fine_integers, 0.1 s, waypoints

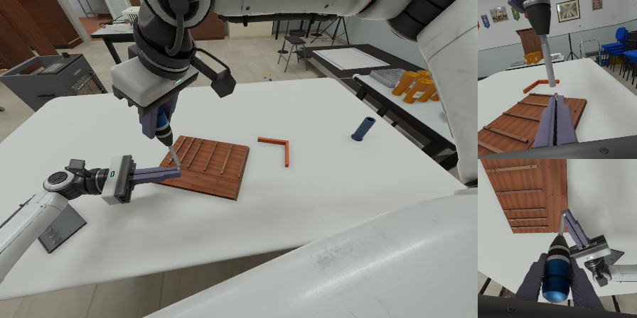R 469 47 269, 38 37 -85, -70 71 -1, 37. L 462 55 105, -9 -99 -15, -100 9 -3, 2. Base. Head -20 50. Camera 143 -26 491, 60 -22 -77, -34 -94 0
46939,4745,26908,-9973,24107,2742,3731,46158,5465,10468,12301,-13826,10966,169,0,0,0,-3480,8742

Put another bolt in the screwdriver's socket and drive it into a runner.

46727,4830,26268,-10086,24135,2857,2744,46015,5094,10543,12328,-13575,10906,0,2,7,0,-3445,8764
